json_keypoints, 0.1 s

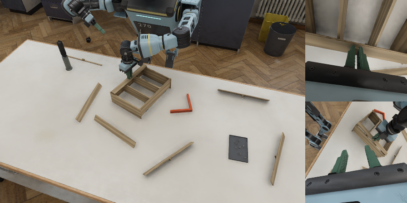R 393 -218 301, 0 71 -71, 71 50 50, 44. L 530 1 112, 0 0 -100, 95 -30 0, 7. Base. Camera 1495 512 1107, -62 -23 -75, -33 94 -2
{"right": {"points": [393.2, -303.1, 386.2, 370.3, -234.1, 285.5, 415.6, -202.3, 317.3]}, "left": {"points": [530.5, 1.5, 231.7, 543.0, -2.7, 111.6, 517.5, 5.3, 111.7]}, "base": [0.0, 0.0, 0.000]}

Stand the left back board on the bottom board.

{"right": {"points": [393.0, -302.8, 386.1, 370.1, -233.8, 285.5, 415.4, -202.0, 317.2]}, "left": {"points": [530.4, 2.0, 226.7, 539.8, -1.1, 106.7, 520.6, 4.9, 106.7]}, "base": [0.0, 0.1, 0.000]}
